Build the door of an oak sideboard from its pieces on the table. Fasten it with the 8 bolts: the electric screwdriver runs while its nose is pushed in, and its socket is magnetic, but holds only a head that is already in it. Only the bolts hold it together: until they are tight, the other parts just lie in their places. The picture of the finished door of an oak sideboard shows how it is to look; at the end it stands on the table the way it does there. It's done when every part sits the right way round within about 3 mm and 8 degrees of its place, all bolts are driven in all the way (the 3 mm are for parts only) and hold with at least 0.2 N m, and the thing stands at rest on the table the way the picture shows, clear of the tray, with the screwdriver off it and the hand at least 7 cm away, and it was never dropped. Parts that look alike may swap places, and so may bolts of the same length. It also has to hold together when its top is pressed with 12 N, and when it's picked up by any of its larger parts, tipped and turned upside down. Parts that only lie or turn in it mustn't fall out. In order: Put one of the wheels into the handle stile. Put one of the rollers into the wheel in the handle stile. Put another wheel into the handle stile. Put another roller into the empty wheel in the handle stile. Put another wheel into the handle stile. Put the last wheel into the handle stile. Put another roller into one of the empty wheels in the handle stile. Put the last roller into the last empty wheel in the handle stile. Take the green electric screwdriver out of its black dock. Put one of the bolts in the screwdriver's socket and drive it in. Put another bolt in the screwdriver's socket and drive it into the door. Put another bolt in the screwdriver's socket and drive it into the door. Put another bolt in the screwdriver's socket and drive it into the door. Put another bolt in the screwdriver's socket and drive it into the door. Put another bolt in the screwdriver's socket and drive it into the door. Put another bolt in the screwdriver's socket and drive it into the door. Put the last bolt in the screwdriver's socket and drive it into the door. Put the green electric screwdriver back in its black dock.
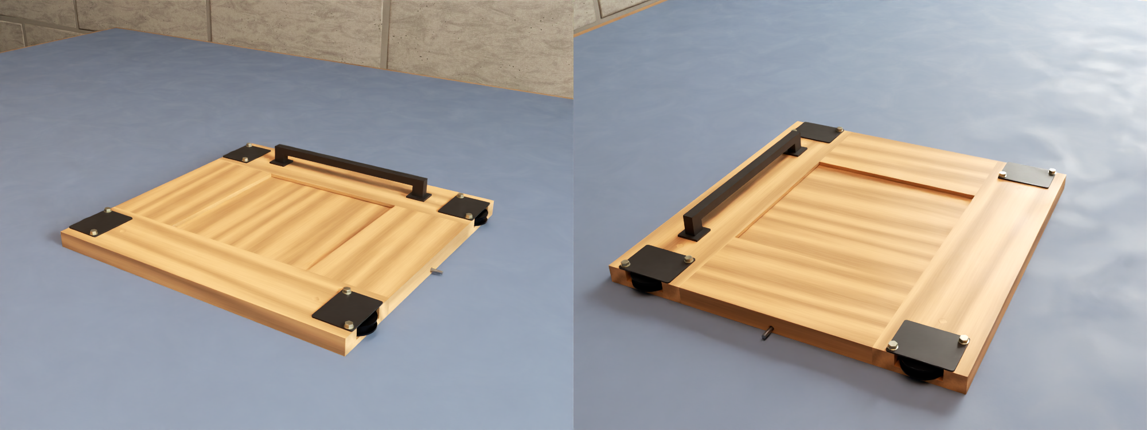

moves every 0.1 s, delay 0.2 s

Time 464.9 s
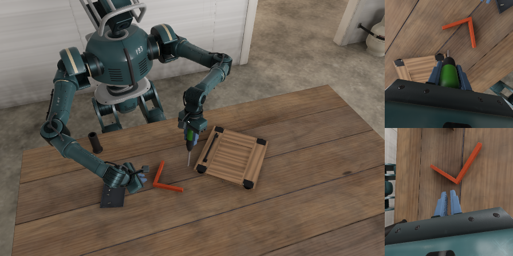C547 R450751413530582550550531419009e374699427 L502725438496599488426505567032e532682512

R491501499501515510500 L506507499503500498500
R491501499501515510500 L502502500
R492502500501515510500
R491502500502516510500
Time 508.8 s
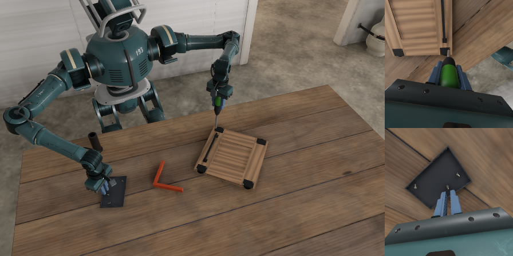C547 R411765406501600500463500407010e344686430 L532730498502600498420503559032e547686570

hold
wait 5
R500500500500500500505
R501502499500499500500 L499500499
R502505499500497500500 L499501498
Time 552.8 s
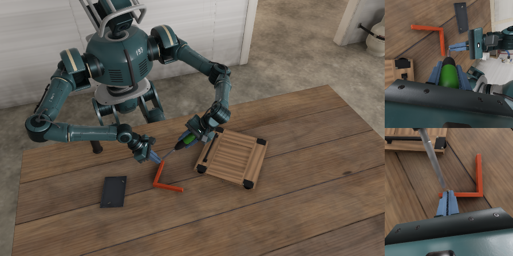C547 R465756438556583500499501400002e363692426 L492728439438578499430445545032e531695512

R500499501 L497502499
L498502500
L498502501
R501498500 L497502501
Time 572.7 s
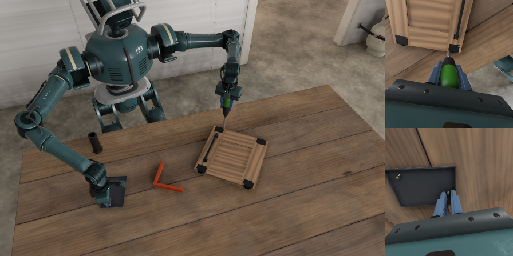C547 R415770395501600501525501403011e354689427 L542733498502600499410503544032e547686572

R500501500500500500496
hold
L500501500
R499501500500500500497
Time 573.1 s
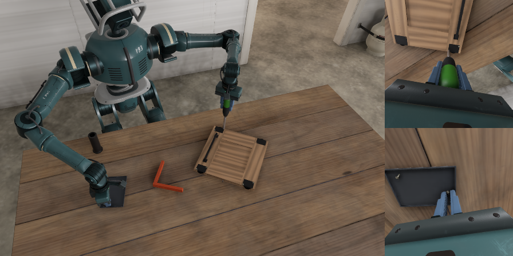C547 R415770395501600501525500403006e354689427 L542734499502600499410503544032e547686572

hold
hold
R500504500500500501507
R500501500500500500500 L500499499
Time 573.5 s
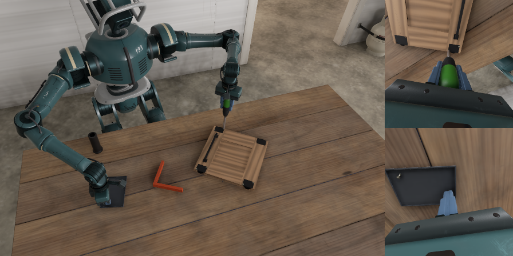C547 R415769395501600500525500403000e354689427 L542734499502600498410503544032e547686572

hold
hold
L500499500
hold
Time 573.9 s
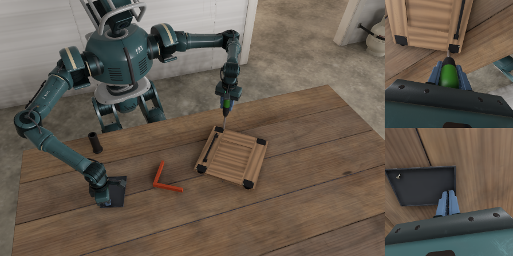C547 R415769395501600500525500403004e353689427 L542734499502600499410503544032e547686572

hold
R500500500500500500505
hold
hold
hold
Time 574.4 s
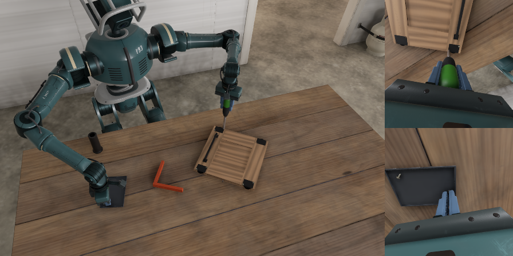C547 R415769395501600500525500403008e353688427 L542734499502600499410503544032e547686572

hold
R500499500
R500496500
R500492500
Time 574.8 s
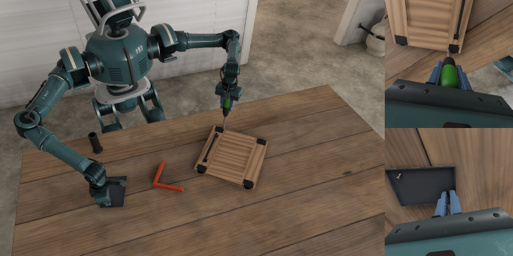C547 R415769395501600500525500403008e353688427 L542734499502600499410503544032e547686572

R500489500
R500489500
R501492500
R501495500
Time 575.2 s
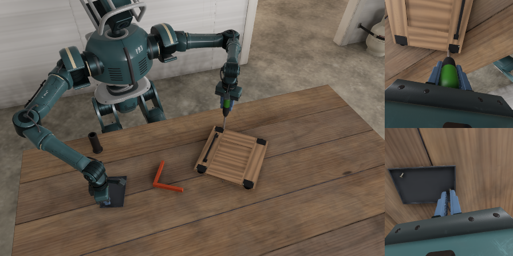C547 R415766395501600500525500403008e353687427 L542734499502600499410503544032e547686572

hold
hold
hold
hold
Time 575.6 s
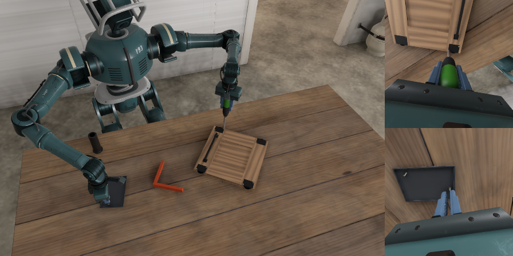C547 R415764395501600500525500403008e352686427 L542734499502600499410503544032e547686572

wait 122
L500500500
L500501500
L500502500
L500504500
L500506500
L501507500
L501507500
L501507500
hold
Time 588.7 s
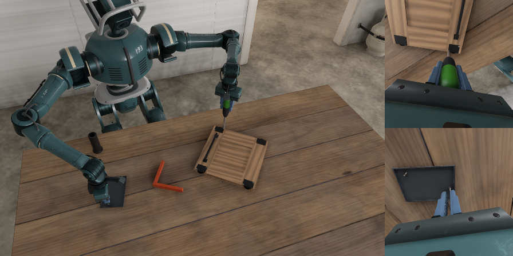C547 R415764395502600500525500403008e352686428 L542734499502600499410503544032e547686572

hold
hold
hold
L500507501
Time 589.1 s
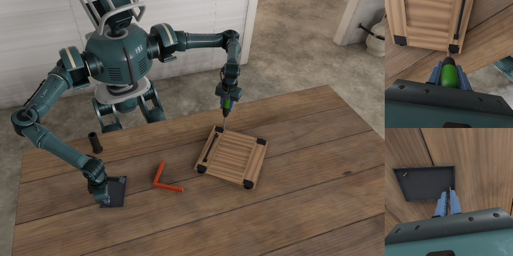C547 R415764395502600500525500403008e352686428 L542735499502600499410502544032e547686572

hold
L500507500
hold
hold
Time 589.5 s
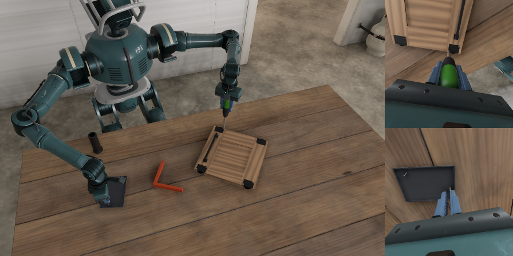C547 R415764395502600500525500403008e352686427 L542735499502600498410503544032e547686572

L500508500
hold
hold
hold
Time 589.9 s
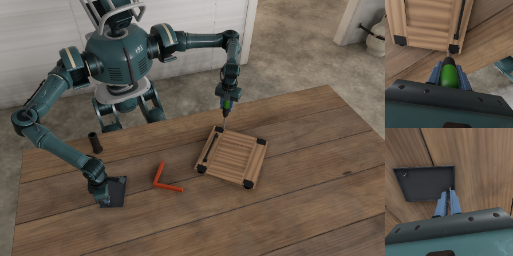C547 R415764395502600500525500403008e352686427 L542735499502600499410503544032e547686572

L501508500
hold
hold
hold
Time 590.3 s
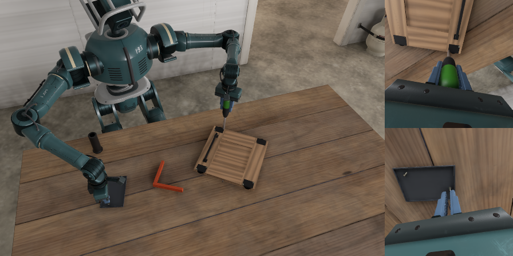C547 R415764395502600500525500403008e352686428 L542735499502600499410503544032e547686572

hold
L500507500
hold
L500507500
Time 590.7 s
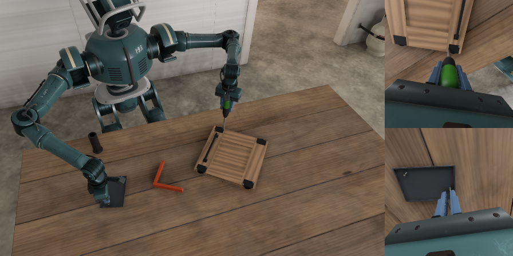C547 R415764395502600500525500403008e352686428 L542735499502600499410503544032e547686572

hold
hold
hold
hold
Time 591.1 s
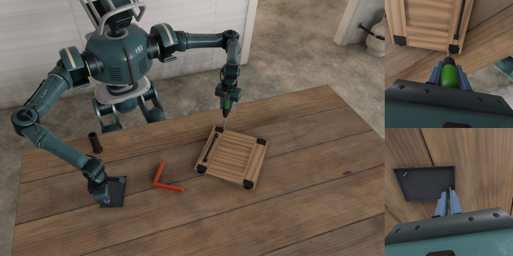C547 R415764395502600500525500403008e352686428 L542735499502600499410503544032e547686572

hold
hold
hold
hold
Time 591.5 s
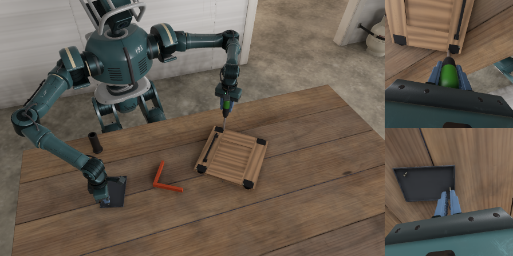C547 R415764395502600500525500403008e352686428 L542735499503600499410503543032e547687572

hold
L500504500
L500501499499499500500
L500499499499497500500
L500499500499497500500
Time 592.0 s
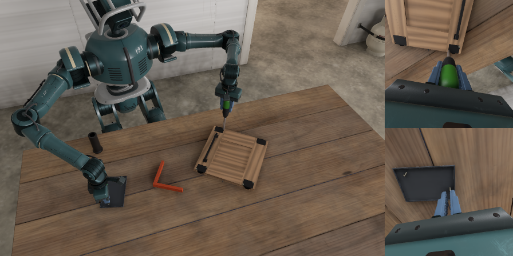C547 R415764395502600500525500403008e352686428 L542735499503600499410503544032e547686572

L500499500499498500500
L500498500
L500497500
L500495499
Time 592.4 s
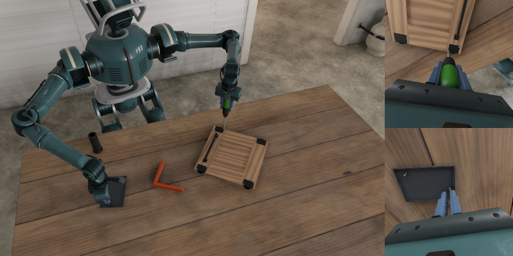C547 R415764395501600500525500403008e352686428 L542734499502600499409503541032e547686572

L500493500
L500491501500501500500
L501492502500502500500
L501494503500503500500
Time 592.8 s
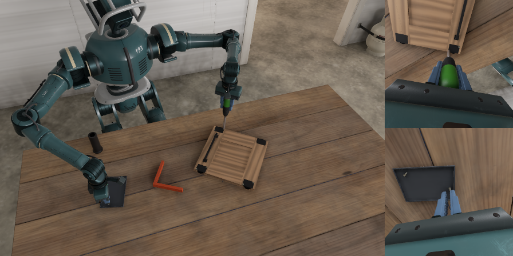C547 R415763395501600500525500403008e352686427 L542733499502600498409503541032e547686572

L501496503
L501498501500501500500
L500499500
hold
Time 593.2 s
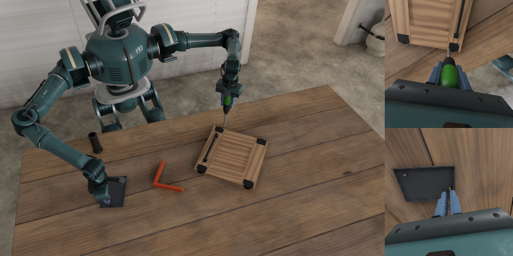C547 R415764395501600500525500403008e352686427 L543730500502600498410503543032e547685573

hold
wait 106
R500500500500501500510
R500500500500503500500
R500500500500506500500
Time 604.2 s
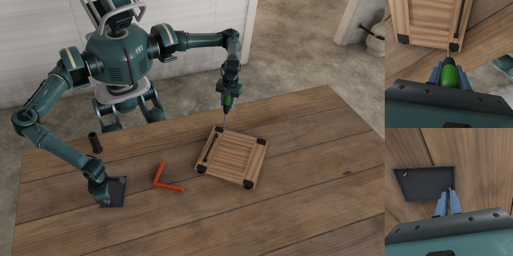C547 R415764395501600500525500403008e352686428 L543730500502600498410503544032e547685573

R500500500500510500500
R500500500500513500500
R500500500500516500500
R500501500500518500500
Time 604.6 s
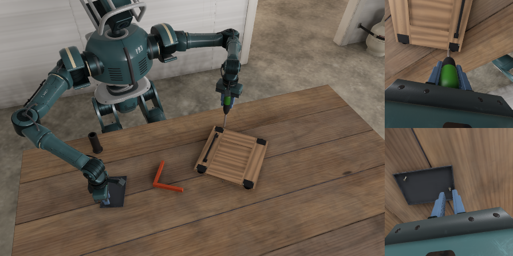C547 R415764395501600500513500401018e352686427 L543730500502600498410503544032e547685573

R499501500501518500500
R500500500501518500500
R500500500500518500500
R500501500500518500500
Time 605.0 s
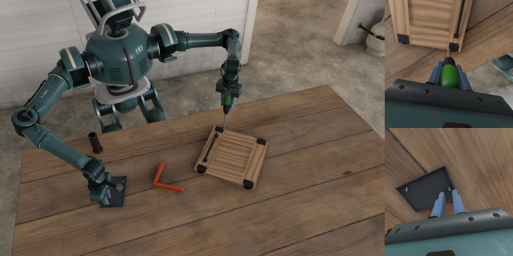C547 R416764395501600501483501401018e353687427 L543730500502600498410503544032e547685573

R500501500500518500500
R501501501500518500500
R500500501500518500500
R500500500500517500500e501496500
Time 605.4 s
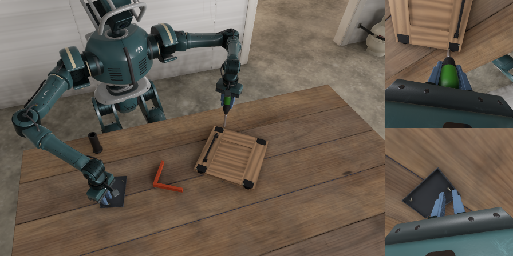C547 R416764395501600500460501409018e353687427 L543730500502600498410503544032e547685573

R500499499500518500500
R500500500500518500500
R500501500500517500500
R500500500500518500500
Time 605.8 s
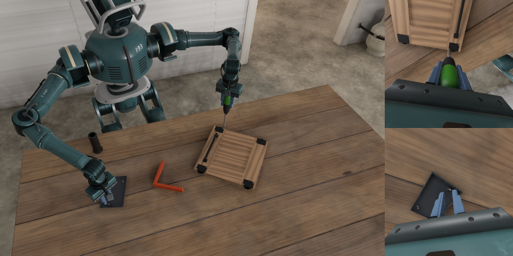C547 R417764395501600500436501423018e353686427 L543731500502600498410503544032e547684573

R500500500500518500500
R500501500500518500500
R500501500500518500500
R501501500500518500500
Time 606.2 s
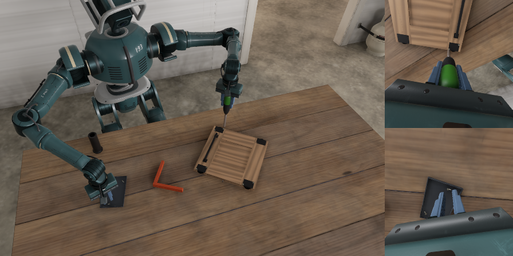C547 R417764394501600500418501443018e353686427 L543730500502600498410503544032e547684573

R501500500500517500500
R500500500500518500500
R500500500500518500500
R500501501500516500500
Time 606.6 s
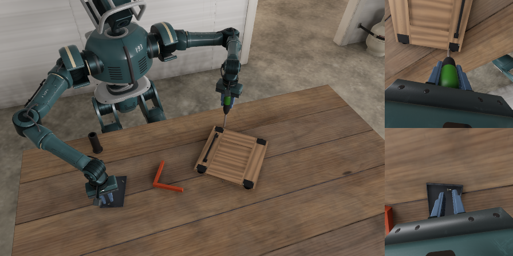C547 R418764394501600499405501468018e353687427 L543730500502600498410503544032e547684573

R500500501500514500500
R499500500500511500500
R499500500500508500500
R500500500
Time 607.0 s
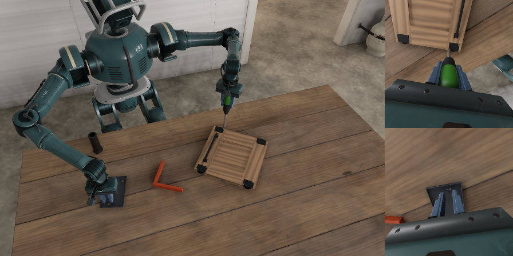C547 R418765394501600499400501491018e353687427 L543730500502600498410503544032e547684573

R500499500500501500500
hold
R500500500
hold
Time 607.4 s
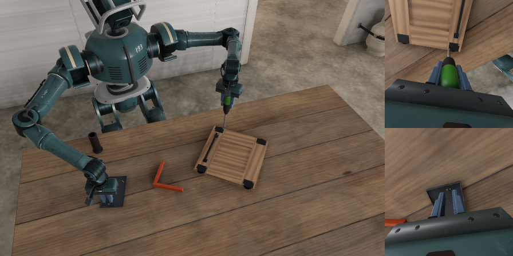C547 R418765394500600499400500497018e353687428 L543730500502600498410503544032e547684573

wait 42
R500501500
R500503500
R500506501
R499509501
R499510500
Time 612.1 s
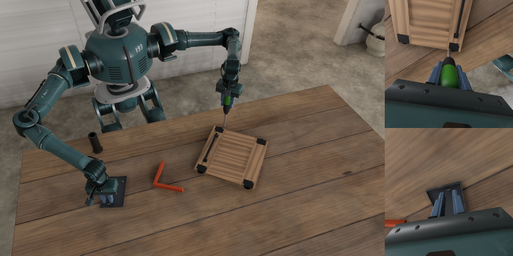C547 R418766394500600499400500497018e353688428 L543730500502600498410503544032e547684573

R500509500
R500507500
R500504500
R500503500
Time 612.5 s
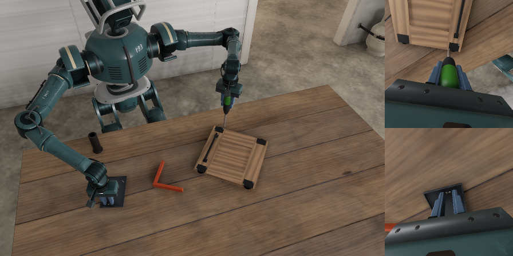C547 R417770394500600499400500497018e354689428 L543730500502600498410503544032e547684573

R500502500
hold
hold
R500501500500500500491
hold
